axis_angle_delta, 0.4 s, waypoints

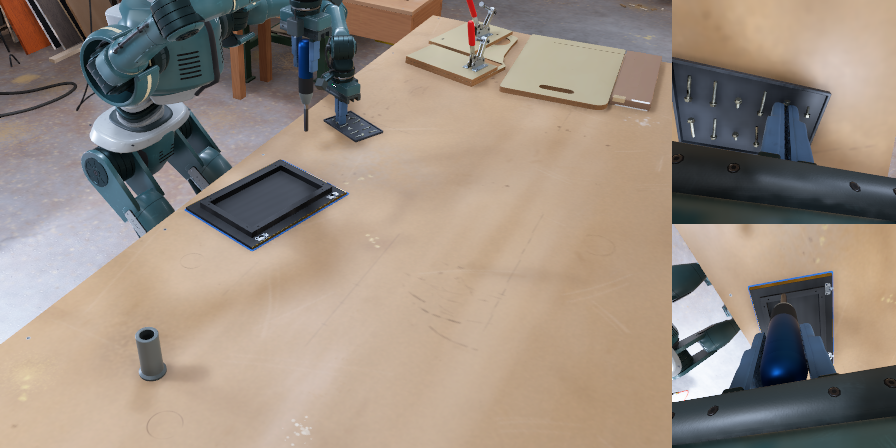R 420 -9 297, 0 -1 -100, 99 -17 0, 35. L 362 278 15, 0 0 -100, -90 43 0, 2. Base. Camera 1247 -1395 991, -38 72 -58, 88 48 2

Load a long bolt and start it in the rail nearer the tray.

right position: 0.0 0.7 0.4; rotation: -0.72 0.61 0.32 0.1; gripper: 0.0
left position: 0.0 0.0 0.3; rotation: 0.02 -0.77 0.63 0.2; gripper: 0.0
base: 0.0 0.0 0.0
